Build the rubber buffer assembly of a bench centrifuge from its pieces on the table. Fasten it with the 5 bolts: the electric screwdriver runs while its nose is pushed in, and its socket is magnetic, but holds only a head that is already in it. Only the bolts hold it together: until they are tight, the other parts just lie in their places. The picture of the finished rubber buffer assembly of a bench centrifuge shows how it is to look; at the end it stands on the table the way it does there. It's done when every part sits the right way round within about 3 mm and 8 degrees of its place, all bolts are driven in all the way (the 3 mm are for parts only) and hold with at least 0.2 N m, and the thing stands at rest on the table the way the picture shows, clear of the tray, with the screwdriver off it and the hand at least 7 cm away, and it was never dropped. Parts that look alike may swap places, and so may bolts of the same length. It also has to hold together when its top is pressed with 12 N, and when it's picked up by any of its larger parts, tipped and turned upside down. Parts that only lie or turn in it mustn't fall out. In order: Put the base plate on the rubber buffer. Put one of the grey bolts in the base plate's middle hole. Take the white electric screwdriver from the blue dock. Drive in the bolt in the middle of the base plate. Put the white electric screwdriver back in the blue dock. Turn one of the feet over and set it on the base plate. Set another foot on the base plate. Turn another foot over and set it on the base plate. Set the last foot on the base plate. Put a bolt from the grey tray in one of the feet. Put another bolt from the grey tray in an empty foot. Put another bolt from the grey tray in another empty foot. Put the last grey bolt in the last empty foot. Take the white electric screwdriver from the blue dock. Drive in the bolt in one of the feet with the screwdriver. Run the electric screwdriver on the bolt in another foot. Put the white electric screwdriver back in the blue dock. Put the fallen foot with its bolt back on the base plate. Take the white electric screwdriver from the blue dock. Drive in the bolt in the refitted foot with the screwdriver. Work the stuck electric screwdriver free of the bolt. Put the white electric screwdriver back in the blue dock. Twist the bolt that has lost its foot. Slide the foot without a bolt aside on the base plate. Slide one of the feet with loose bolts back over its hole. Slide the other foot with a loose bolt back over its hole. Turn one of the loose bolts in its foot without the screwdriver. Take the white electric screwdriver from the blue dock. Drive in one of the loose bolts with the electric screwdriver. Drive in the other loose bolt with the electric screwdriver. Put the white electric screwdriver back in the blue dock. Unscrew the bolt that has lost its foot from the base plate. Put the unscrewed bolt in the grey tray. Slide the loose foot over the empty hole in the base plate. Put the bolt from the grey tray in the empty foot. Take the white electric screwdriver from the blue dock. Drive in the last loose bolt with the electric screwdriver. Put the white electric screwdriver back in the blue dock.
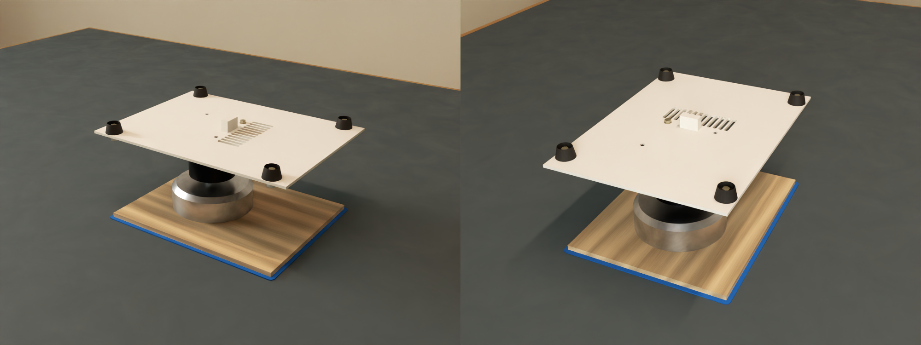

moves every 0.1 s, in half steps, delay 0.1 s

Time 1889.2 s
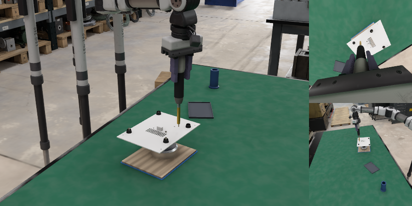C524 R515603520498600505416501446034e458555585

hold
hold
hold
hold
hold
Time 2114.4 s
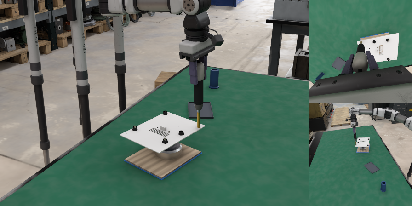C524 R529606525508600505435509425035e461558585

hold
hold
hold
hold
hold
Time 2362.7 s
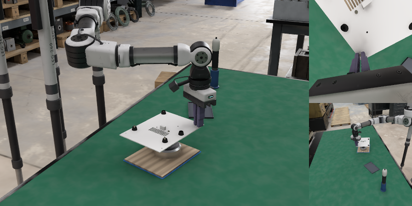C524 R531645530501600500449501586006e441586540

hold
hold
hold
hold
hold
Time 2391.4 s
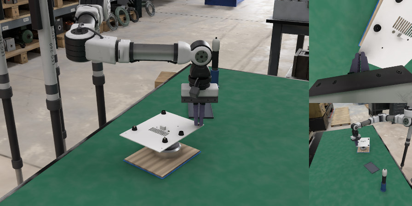C524 R531644530501600500400501504004e441582540

hold
hold
hold
hold
hold
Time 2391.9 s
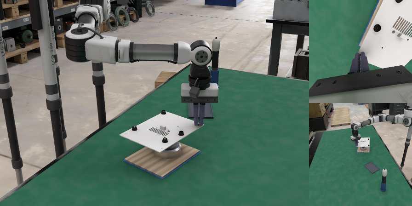C524 R531644530501600500400501504004e441582540

hold
hold
hold
hold
hold
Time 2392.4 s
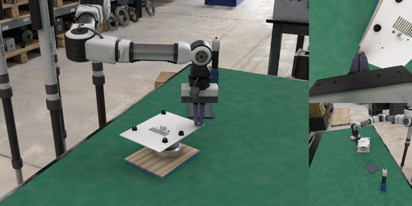C524 R531644530502600500400501504004e441582540

hold
hold
hold
hold
hold
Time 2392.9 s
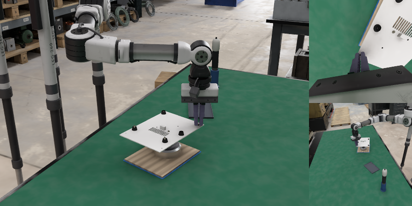C524 R531644530502600500400501504004e441582540

hold
hold
hold
hold
hold
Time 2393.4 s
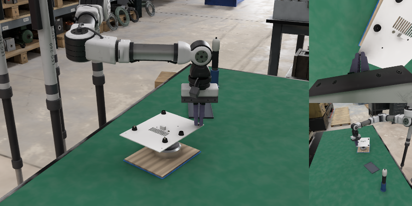C524 R531644530502600500400501504004e441582540

hold
hold
hold
hold
hold
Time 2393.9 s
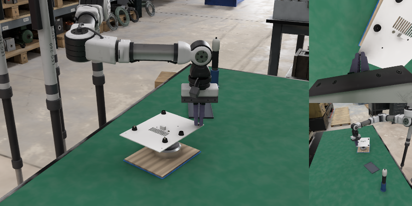C524 R531644530501600500400501504004e441582540

hold
hold
hold
hold
hold
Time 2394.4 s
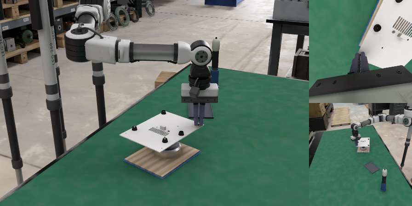C524 R531644530501600500400501504004e441582540

hold
hold
hold
hold
hold
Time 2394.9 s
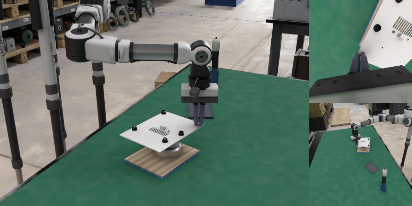C524 R531644530501600500400501504004e441582540

hold
hold
hold
hold
hold
hold
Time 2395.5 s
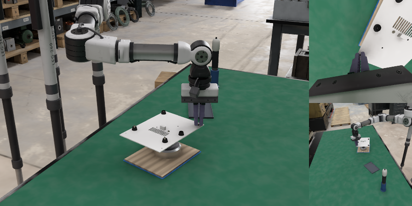C524 R531644530501600500400501504004e441582540

hold
hold
hold
hold
hold
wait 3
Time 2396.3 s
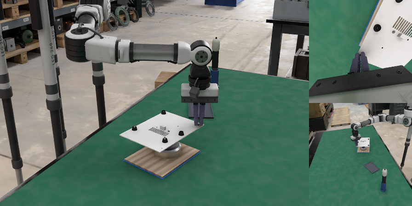C524 R531644530502600500400501504004e441582540

hold
hold
hold
hold
hold
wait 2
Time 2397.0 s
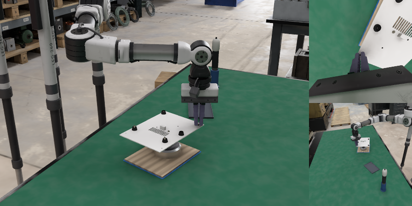C524 R531644530502600500400501504004e441582540

hold
hold
hold
hold
hold
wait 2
